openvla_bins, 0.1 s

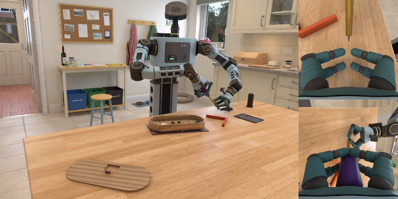R 367 -42 1493, 61 60 53, 70 -71 0, 0, tips 19 -7 108, 19 8 107, -19 15 108, -19 -14 108. L 461 66 1573, -64 75 -16, -48 -23 84, 10, tips 19 13 109, 19 -13 109, -19 -13 109, -19 13 109. Base. Camera 1228, 2 -97 -25

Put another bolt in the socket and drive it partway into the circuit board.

128 127 127 128 129 130 0 128 128 128 128 128 128 128 128 128 128 128 128 129 127 128 128 128 128 23 128 128 128 128 128 128 128 128 128 128 128 128 128 128 128
